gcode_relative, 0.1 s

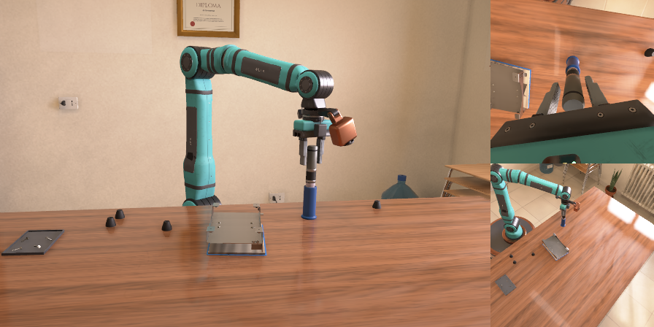R 587 72 180, 0 0 -100, 12 99 0, 48. Base. Camera 1427 -802 418, -78 58 -21, 59 80 2

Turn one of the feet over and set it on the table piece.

G91 G1 X0.6 Y0.7 Z21.7
